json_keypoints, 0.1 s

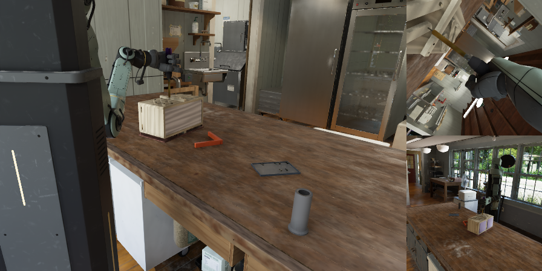R 638 -265 330, -9 -100 -3, 100 -9 -5, 0, tips 44 76 123, 27 49 78, 7 48 77, -13 45 71. Base. Camera -622 -312 425, 95 -3 -32, -3 -100 2
{"arm": {"points": [648.8, -145.2, 333.8, 628.5, -263.8, 330.5, 648.4, -265.5, 329.6], "thumb": [44.2, 76.0, 123.5], "index": [27.1, 49.3, 77.6], "middle": [7.1, 48.4, 77.3], "ring": [-13.3, 45.2, 70.7]}, "base": [0.0, 0.0, 0.000]}

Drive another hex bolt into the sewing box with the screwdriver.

{"arm": {"points": [648.7, -145.2, 334.6, 628.3, -263.8, 330.9, 648.2, -265.5, 330.0], "thumb": [43.1, 78.2, 122.0], "index": [27.6, 56.1, 70.7], "middle": [7.1, 56.4, 72.2], "ring": [-13.5, 47.3, 67.7]}}
